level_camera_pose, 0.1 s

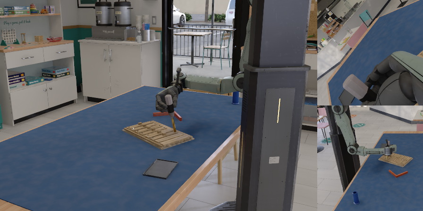R 51 480 1631, 24 26 -93, -95 24 -18, 23, tips 18 36 148, 30 77 150, 7 78 149, -14 52 67. Base. Camera 637, 0 28 96, 100 1 0
R513620658524526407405524482023t500500500i500500500m500500500r500500500 B500500500

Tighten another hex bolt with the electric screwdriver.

R510621655527532409407534485008t504538485i498479492m499480491
